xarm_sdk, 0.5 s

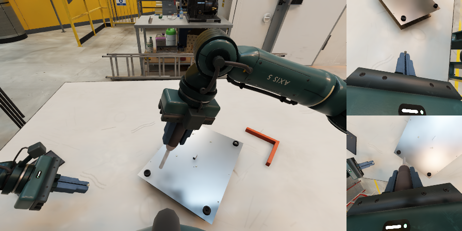R 367 -14 229, -1 30 -96, 18 -94 -29, 30. L 325 234 89, 14 -73 -67, -98 -19 1, 2. Base. Camera 114 -3 518, 76 -3 -65, -3 -100 0
right.set_servo_cartesian([367.2, -14.5, 229.1, -163.0, -2.7, 10.1])
right.set_gripper_position(235)
left.set_servo_cartesian([325.4, 234.5, 89.5, 179.1, -48.1, -78.2])
left.set_gripper_position(13)
base.move(0.0, 0.0, 0.0)

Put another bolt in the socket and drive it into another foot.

right.set_servo_cartesian([320.2, 81.5, 231.8, -155.8, -3.7, 9.6])
right.set_gripper_position(10)
left.set_servo_cartesian([323.1, 172.7, 84.0, 179.9, -54.9, -88.7])
left.set_gripper_position(0)
